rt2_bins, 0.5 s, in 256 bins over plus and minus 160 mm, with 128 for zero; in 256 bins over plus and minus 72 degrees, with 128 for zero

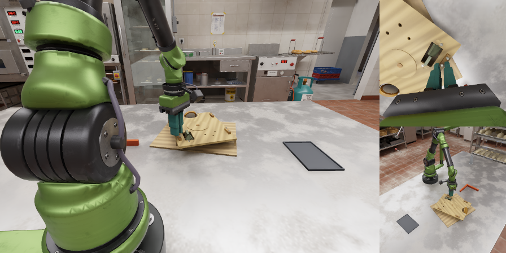R 343 -93 58, 0 0 -100, -84 55 0, 12. Camera -174 -122 314, 90 -2 -43, -3 -100 -1

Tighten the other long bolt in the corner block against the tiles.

0 124 128 128 128 128 201 223
